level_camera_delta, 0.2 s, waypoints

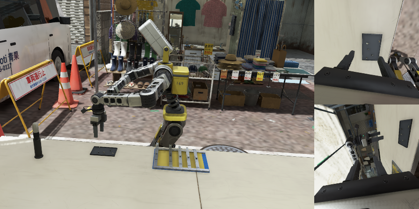R -284 606 1660, 7 0 -100, 1 100 0, 40. L -304 706 1405, 0 100 1, 23 -1 97, 70. Base. Camera 1608, 2 34 94, 100 -5 0

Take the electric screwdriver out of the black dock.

R500500500 L477465476500521500500 B500500500
